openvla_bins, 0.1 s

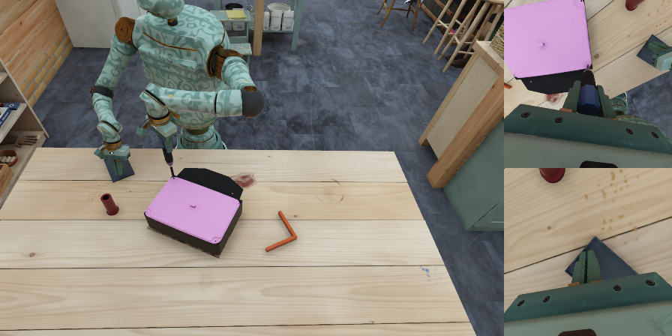R -576 19 1340, -4 87 50, -100 -8 4, 2. L -305 -77 1103, -5 66 75, -72 -55 43, 28. Base. Camera 1083, 4 -65 -76

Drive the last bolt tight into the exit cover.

132 128 121 125 156 132 7 122 124 121 127 139 141 1 128 128 128
